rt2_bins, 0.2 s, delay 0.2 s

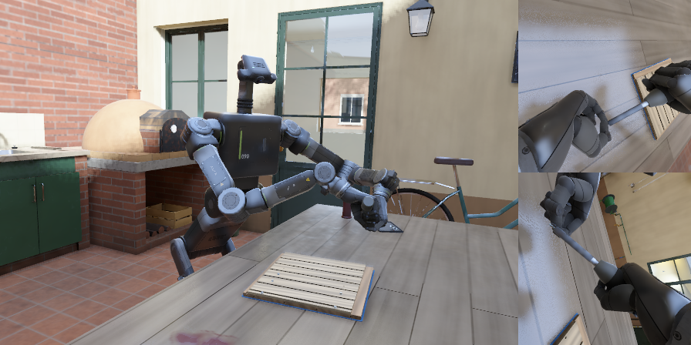R 601 65 868, 48 -13 -87, 52 84 16, 0, tips 35 63 102, 20 36 70, 6 35 70, -9 31 66, -21 29 65. L 488 166 841, -31 -87 -39, -71 -5 70, 0, tips 17 -41 105, 19 -50 108, 7 -45 63, -11 -43 56, -22 -42 51. Base. Camera 1284 -922 1198, -77 62 -14, 62 78 3

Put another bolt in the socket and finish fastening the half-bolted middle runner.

0 129 127 131 128 128 128 255 128 128 128 128 128 128 128 128 128 128 128 128 128 128 128 128 128 128 128 128 128 255 128 128 128 127 127 129 128 128 128 128 128 128 128 128 128 128 128 128
